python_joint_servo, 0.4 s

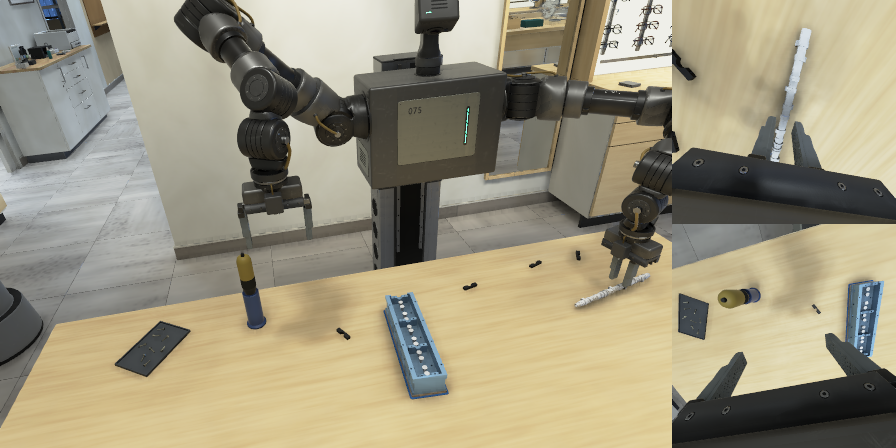R joints -16 138 8 125 -50 29 146, 388 -437 285, 0 0 -100, 0 100 0, 110. L joints 91 56 -112 116 -71 -9 73, 427 374 42, 0 1 -100, 97 23 0, 24. Torso joints 686. Base. Camera 1145 -433 744, -85 13 -51, 19 98 -7
right.servo_j([-0.275, 2.412, 0.135, 2.186, -0.872, 0.502, 2.555])
right.gripper.move(0.110)
left.servo_j([1.593, 0.973, -1.950, 2.032, -1.244, -0.151, 1.269])
left.gripper.move(0.024)
torso.move(0.686)
base.move(0.000, 0.000, 0.000)

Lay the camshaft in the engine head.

left.servo_j([1.550, 0.975, -1.954, 2.006, -1.206, -0.178, 1.237])
left.gripper.move(0.023)
